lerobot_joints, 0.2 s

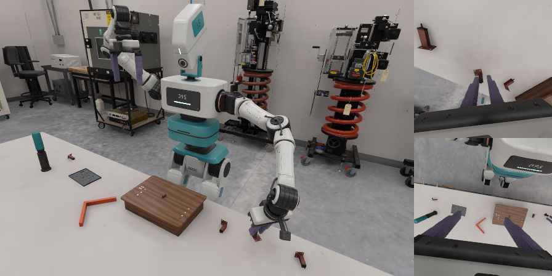R joints 144 33 -94 88 -43 115 -115, 337 -160 509, -1 0 -100, 0 100 0, 128. L joints 86 59 -113 46 -60 91 27, 417 513 53, -29 -30 -91, 71 -70 0, 24. Torso joints 344. Base. Camera 1057 635 687, -81 -43 -40, -49 87 4
{"right_j1.pos": 143.8, "right_j2.pos": 33.0, "right_j3.pos": -93.7, "right_j4.pos": 87.8, "right_j5.pos": -42.9, "right_j6.pos": 115.4, "right_j7.pos": -115.5, "right_grip.pos": 100, "left_j1.pos": 85.6, "left_j2.pos": 58.8, "left_j3.pos": -113.1, "left_j4.pos": 45.9, "left_j5.pos": -60.3, "left_j6.pos": 91.4, "left_j7.pos": 27.5, "left_grip.pos": 19, "t1.pos": 344.3, "forward.pos": 0.0, "left.pos": 0.0, "turn_left.pos": 0.0}

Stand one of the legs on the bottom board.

{"right_j1.pos": 143.8, "right_j2.pos": 33.0, "right_j3.pos": -93.7, "right_j4.pos": 87.8, "right_j5.pos": -42.9, "right_j6.pos": 115.4, "right_j7.pos": -115.5, "right_grip.pos": 100, "left_j1.pos": 83.7, "left_j2.pos": 60.0, "left_j3.pos": -112.9, "left_j4.pos": 47.0, "left_j5.pos": -59.5, "left_j6.pos": 89.1, "left_j7.pos": 28.6, "left_grip.pos": 19, "t1.pos": 344.3, "forward.pos": 0.0, "left.pos": 0.0, "turn_left.pos": 0.0}
